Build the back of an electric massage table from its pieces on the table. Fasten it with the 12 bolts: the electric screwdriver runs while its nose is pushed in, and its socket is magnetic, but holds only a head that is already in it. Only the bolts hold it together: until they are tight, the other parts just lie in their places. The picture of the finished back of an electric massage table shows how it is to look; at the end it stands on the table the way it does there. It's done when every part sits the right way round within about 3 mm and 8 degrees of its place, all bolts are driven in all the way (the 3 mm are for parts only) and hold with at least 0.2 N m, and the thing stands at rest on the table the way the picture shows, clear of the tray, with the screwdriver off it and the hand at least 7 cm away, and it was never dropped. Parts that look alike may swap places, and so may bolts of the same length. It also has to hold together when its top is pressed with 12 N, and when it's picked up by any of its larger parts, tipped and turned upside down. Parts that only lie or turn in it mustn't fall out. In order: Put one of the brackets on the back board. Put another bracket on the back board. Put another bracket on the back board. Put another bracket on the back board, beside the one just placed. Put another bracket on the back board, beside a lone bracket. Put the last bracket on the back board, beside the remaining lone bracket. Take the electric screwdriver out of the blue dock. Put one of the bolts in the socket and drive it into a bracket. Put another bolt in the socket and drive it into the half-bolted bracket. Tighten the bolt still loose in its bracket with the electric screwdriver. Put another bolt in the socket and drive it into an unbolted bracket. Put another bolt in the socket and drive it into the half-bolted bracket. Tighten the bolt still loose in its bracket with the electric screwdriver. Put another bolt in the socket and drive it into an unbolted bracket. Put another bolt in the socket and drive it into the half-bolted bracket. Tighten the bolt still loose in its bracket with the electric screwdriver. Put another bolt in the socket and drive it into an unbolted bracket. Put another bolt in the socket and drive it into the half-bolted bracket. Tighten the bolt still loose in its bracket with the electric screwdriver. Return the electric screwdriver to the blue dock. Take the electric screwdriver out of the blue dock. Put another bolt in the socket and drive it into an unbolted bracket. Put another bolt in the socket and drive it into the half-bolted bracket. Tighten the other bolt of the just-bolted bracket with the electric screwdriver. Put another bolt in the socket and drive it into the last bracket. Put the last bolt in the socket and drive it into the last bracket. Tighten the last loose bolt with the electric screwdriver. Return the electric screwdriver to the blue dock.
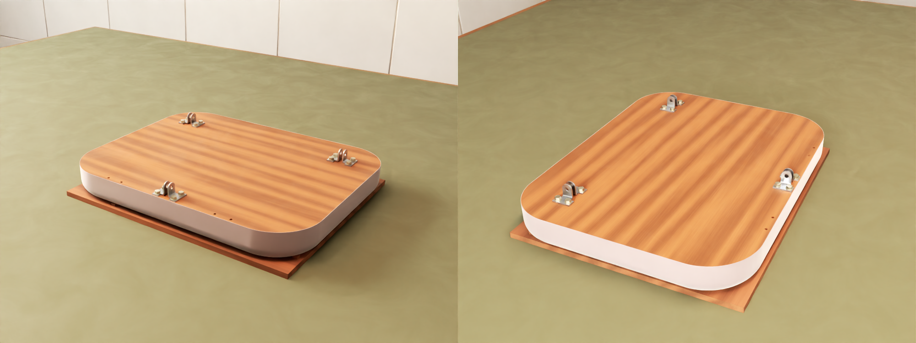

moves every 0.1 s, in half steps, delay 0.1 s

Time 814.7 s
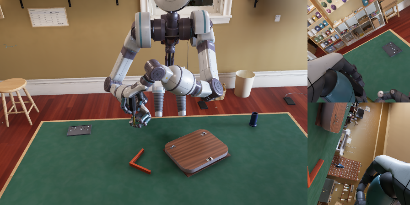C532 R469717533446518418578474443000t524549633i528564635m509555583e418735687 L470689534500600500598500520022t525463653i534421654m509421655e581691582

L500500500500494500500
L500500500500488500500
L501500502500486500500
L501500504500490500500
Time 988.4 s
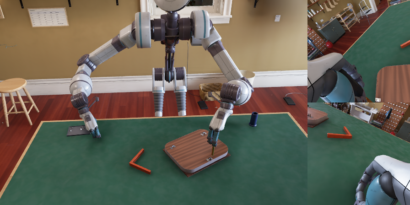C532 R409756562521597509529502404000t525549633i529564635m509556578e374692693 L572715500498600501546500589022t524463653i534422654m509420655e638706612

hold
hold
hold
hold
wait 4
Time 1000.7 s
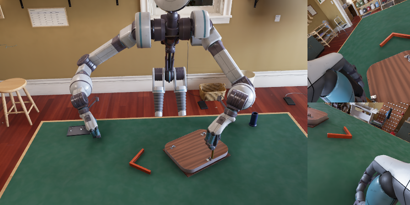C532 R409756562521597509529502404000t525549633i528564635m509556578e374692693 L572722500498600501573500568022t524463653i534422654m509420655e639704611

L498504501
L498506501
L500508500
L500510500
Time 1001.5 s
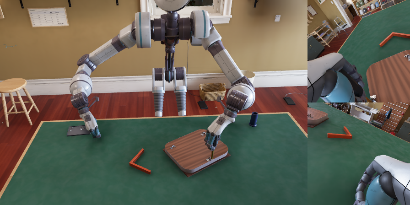C532 R409756562521597509529502404000t525549633i528564635m509556578e374692693 L572723500498600501573501568022t524463653i534422654m509420655e639704611

L502508501
L501508502
R502500499
L498508501
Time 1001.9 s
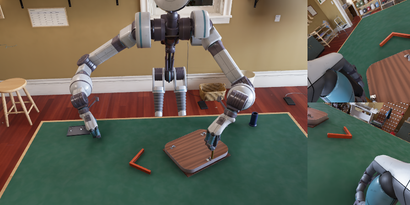C532 R409756562521597509529502404000t525549633i528564635m509556578e374692693 L572723500498600501573501568022t524463653i534422654m509420655e639705611

L498508499
hold
L499508496
L501508498
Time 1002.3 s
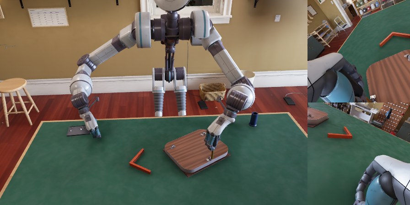C532 R409756562521597509529502404000t525549633i528564635m509556578e374692693 L572723500498600501573501568022t524463653i534422654m509420655e639705611

L501508498
L504508499
hold
L502510501
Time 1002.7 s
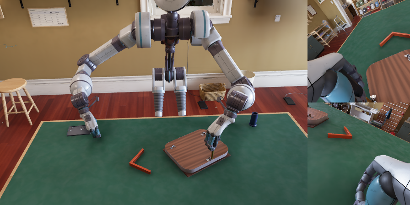C532 R409756562521597509529502404000t525549633i528564635m509556578e374692693 L572723500498600501573500568022t524463653i534422654m509420655e639704611

hold
hold
L500508500
hold
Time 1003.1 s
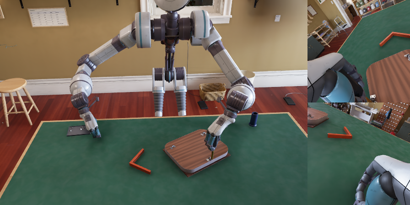C532 R409756562521597509529502404000t525549633i528564635m509556578e374692693 L572723500498600501573501568022t524463653i534422654m509420655e639705611

L500510500
hold
hold
hold
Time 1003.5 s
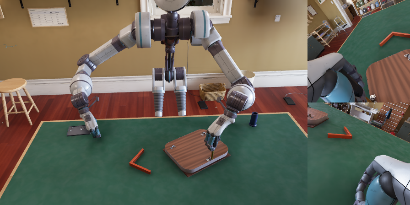C532 R409756562521597509529502404000t525549633i528564635m509556578e374692693 L572724500498600501573501568022t524463653i534422654m509420655e639705611

hold
L500510500
hold
hold
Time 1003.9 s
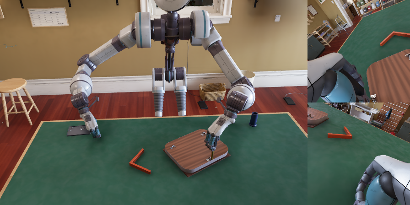C532 R409756562521597509529502404000t525549633i528564635m509556578e374692693 L572724500498600501573501568021t528463653i534421654m508422654e639705612

hold
Rt500505497
hold
L500506500
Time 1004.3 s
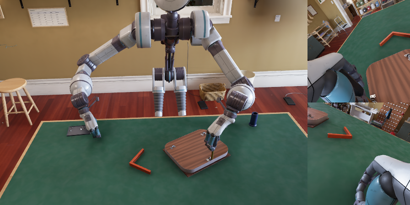C532 R409756562521597509529502404000t525549633i528564635m509556578e374692693 L572724500498600501573501568021t527463653i534421654m508422654e639705612

L500500500
Rt501505497 L500494500
L500486500
L500478500
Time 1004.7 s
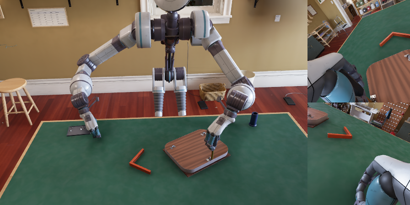C532 R409756562521597509529502404000t525549633i528564635m509556578e374692693 L572723500498600501573500568022t527463653i534421654m508421654e639704611

L500466500
L500462500
L499474502
L500484500
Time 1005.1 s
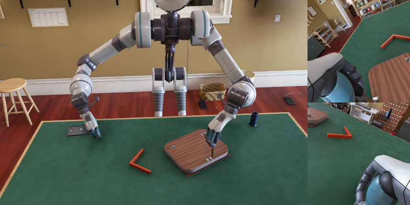C532 R409756562521597509529502404000t525549633i528564635m509556578e374692693 L572717500498600501573501568022t526463653i534421654m509421655e639702609

L500488500
hold
hold
L500498500
hold
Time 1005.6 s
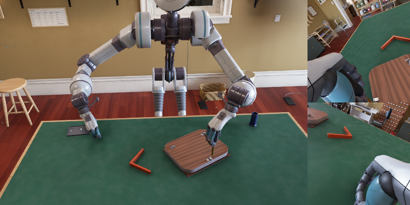C532 R409756562521597509529502404000t525549633i528564635m509556578e374692693 L572716500498600501573500568022t526463653i534421654m509421655e639702609

hold
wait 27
L499500504
L496504507
L494512510
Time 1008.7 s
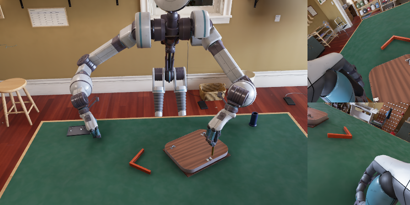C532 R409756562521597509529502404000t525549633i528564635m509556578e374692693 L572716500498600501574500568022t526463653i534421654m509421655e639702609

L492518510
L494518510
L497516505
L501508502
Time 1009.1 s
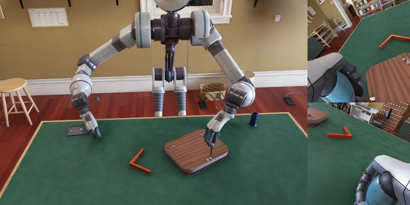C532 R409756562521597509529502404000t525549633i528564635m509556578e374692693 L571719502498600501574500568022t526463653i534421654m509421655e639704611

L500506500
Rt502505497 L500502500
L498504501
hold
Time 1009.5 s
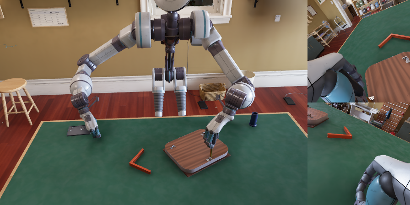C532 R409756562521597509529502404000t525549633i528564635m509556578e374692693 L571721502498600501573500568022t526463653i534421654m509421655e639705612

Rt501505497 L501504502
L501506502
L500508500
L500510500
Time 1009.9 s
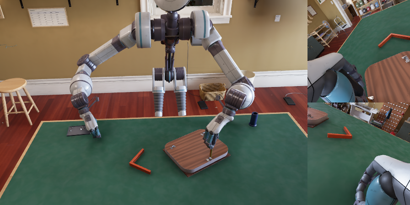C532 R409756562521597509529502404000t525549633i528564635m509556578e374692693 L571722503498600501573501568022t526463653i534421654m509421655e639705612

L500510500
L500510500
hold
L502508499
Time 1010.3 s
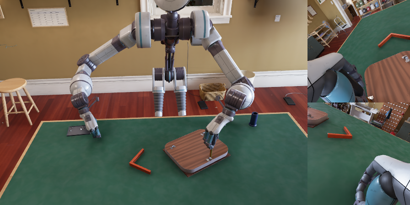C532 R409756562521597509529502404000t525549633i528564635m509556578e374692693 L571723503498600501573501568022t526463653i534421654m509421655e639705612

L502508499
L501508502
hold
hold
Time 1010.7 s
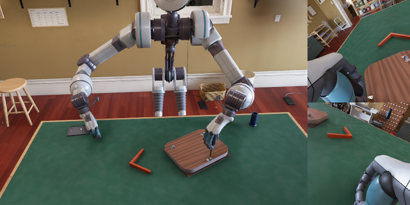C532 R409756562521597509529502404000t525549633i528564635m509556578e374692693 L571723503498600501574501568022t526463653i534421654m509421655e639705612

L500508500
hold
L499508498
hold
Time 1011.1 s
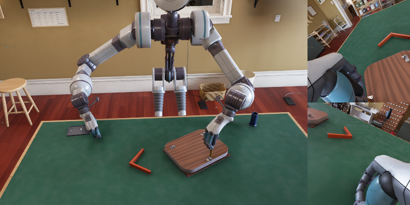C532 R409756562521597509529502404000t525549633i528564635m509556578e374692693 L571723503498600501573501568022t526463653i534421654m509421655e639706613

L500508500
hold
hold
L500508500
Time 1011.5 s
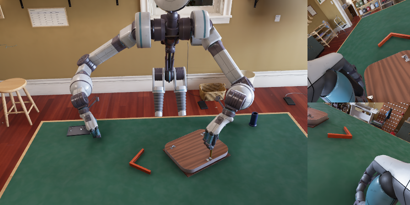C532 R409756562521597509529502404000t525549633i528564635m509556578e374692693 L571723503498600501573501568022t526463653i534421654m509421655e639706613

L500510500
hold
Lm500510495
hold
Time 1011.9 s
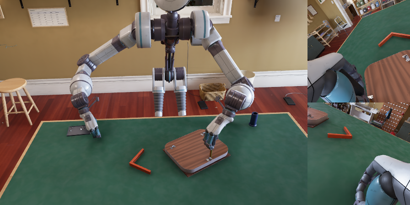C532 R409756562521597509529502404000t525549633i528564635m509556578e374692693 L571724503498600501573501568021t528463653i534421654m508422654e639706613

L500510500
hold
hold
hold
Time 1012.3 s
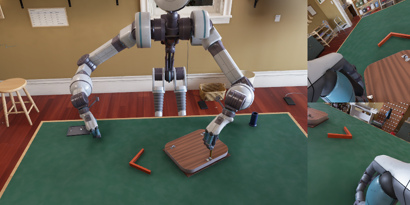C532 R409756562521597509529502404000t525549633i528564635m509556578e374692693 L571724503498600501573501568022t527463653i534421654m508421654e639706613

hold
L500506500
L500502500
L500494500
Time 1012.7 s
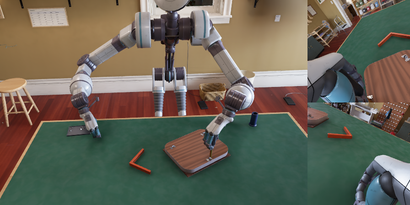C532 R409756562521597509529502404000t525549633i528564635m509556578e374692693 L571724503498600501573501568022t527463653i534421654m508421654e639706613

L499486498
L499478498
L500466500
L501462502
